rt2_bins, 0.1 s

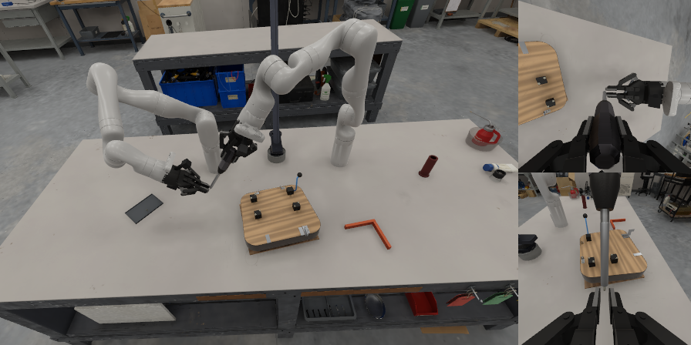R 400 -312 224, 0 80 -59, 100 0 0, 12. L 401 -186 378, 1 -52 -86, 0 -86 52, 30. Camera 1043 -77 929, -71 -2 -71, 2 100 -5

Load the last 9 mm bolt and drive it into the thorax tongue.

0 127 117 129 126 135 122 219 128 128 128 128 128 128 196
